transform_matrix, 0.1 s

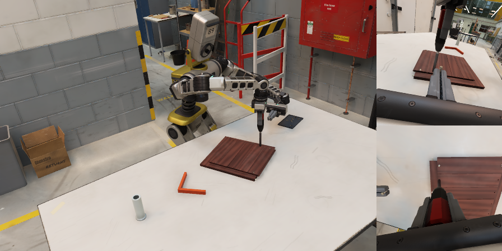R 499 -142 179, 0 0 -100, 28 -96 0, 32. L 489 5 121, 1 -99 -14, -100 -1 0, 2. Base. Camera 1095 -1466 982, -55 68 -49, 81 58 -11
right matrix: 0.960 0.278 -0.004 0.499 0.278 -0.960 -0.001 -0.142 -0.004 0.000 -1.000 0.179; gripper: 0.032
left matrix: -0.004 -1.000 0.006 0.489 -0.136 -0.006 -0.991 0.005 0.991 -0.004 -0.136 0.121; gripper: 0.002
base: 0.000 0.000 0.000

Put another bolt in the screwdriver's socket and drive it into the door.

right matrix: 0.960 0.280 -0.004 0.499 0.280 -0.960 -0.001 -0.142 -0.004 0.000 -1.000 0.174; gripper: 0.000
left matrix: -0.003 -1.000 0.006 0.490 -0.136 -0.006 -0.991 0.005 0.991 -0.004 -0.136 0.121; gripper: 0.000
